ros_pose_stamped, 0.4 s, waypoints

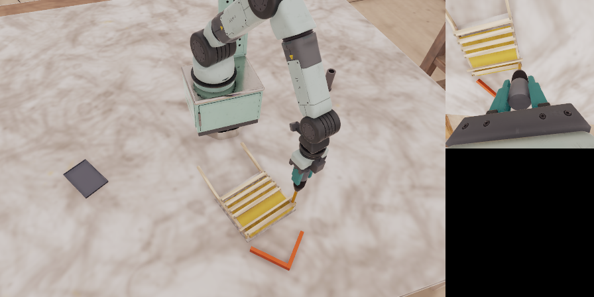R 452 109 193, 0 -1 -100, -28 96 -1, 36. Camera 901 -280 1010, -59 19 -78, 30 95 0
pose: {position: {x: 0.4524, y: 0.1091, z: 0.1934}, orientation: {x: 0.141, y: -0.990, z: 0.004, w: 0.002}}
gripper: {position: 0.0357}

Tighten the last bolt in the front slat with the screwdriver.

pose: {position: {x: 0.4538, y: 0.1066, z: 0.1974}, orientation: {x: 0.142, y: -0.990, z: 0.002, w: 0.000}}
gripper: {position: 0.0002}
